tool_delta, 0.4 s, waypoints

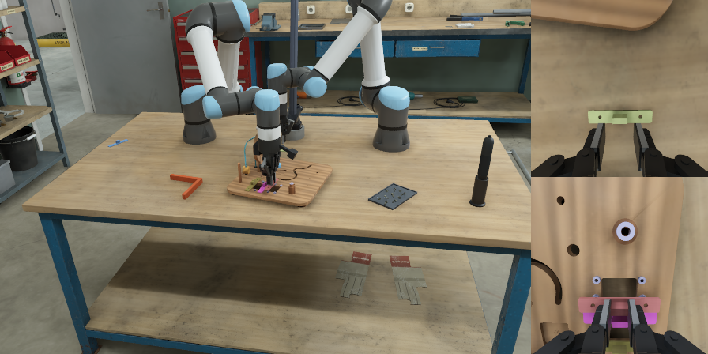R -17 728 1421, 0 100 1, -41 1 -91, 17. L 19 738 1793, -1 100 -5, -95 1 31, 30. Camera 796, -2 46 89, 100 5 0

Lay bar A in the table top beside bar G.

R499500510500500500493 L500502520500500499500
